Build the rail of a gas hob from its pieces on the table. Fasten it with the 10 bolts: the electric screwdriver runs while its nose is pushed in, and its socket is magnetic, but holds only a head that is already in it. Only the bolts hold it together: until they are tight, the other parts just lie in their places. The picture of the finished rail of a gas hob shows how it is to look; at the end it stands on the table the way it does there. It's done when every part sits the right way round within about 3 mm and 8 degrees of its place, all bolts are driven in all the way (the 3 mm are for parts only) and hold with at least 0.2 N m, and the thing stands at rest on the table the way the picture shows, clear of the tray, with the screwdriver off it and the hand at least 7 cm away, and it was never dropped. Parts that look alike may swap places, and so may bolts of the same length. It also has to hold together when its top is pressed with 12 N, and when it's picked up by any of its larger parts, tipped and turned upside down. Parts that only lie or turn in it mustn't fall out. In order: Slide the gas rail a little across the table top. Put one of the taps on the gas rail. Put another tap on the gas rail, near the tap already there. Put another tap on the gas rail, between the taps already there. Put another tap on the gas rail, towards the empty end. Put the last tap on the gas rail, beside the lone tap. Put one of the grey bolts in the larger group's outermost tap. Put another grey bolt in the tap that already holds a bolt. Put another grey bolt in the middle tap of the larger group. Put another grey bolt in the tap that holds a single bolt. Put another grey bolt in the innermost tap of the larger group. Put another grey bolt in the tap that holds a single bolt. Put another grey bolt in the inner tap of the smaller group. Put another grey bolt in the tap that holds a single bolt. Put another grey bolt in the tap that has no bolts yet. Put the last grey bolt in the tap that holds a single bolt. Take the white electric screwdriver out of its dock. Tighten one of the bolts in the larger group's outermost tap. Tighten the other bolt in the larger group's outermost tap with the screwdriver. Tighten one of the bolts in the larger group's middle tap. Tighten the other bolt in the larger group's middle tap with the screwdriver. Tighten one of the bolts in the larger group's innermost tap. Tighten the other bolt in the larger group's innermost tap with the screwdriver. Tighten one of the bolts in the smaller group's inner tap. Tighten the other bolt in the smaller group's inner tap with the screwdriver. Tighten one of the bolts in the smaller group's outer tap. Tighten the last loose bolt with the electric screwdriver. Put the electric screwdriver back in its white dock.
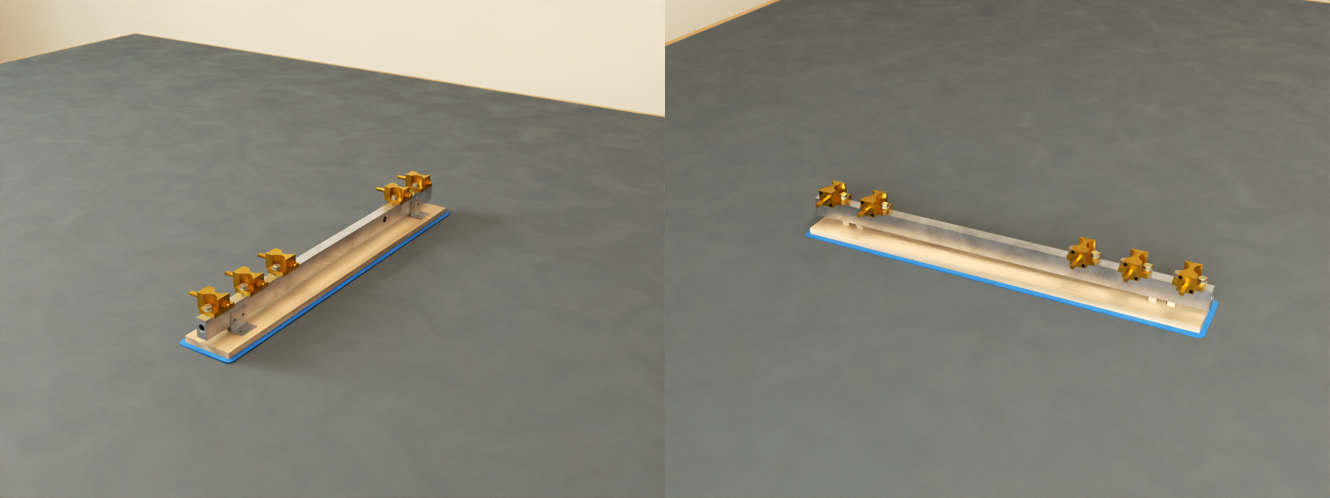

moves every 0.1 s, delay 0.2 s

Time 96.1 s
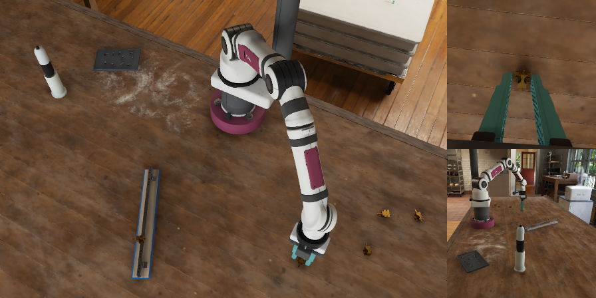C557 R545772346499600500588501453024

hold
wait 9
R500498500
R501494501
R498490500500501500500
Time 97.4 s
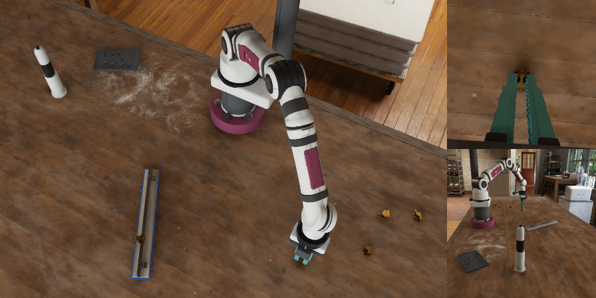C557 R545772346499600501588501453011

R494486499500502500500
R485485498500505500500
R473487499500508500500
R463490498500511500500
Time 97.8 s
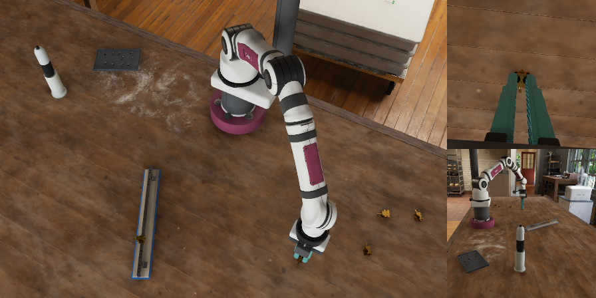C557 R544767346499600500587501451011

R456493497501513501500
R452496496501515501500
R452498496500515501500
R452498496500515501500
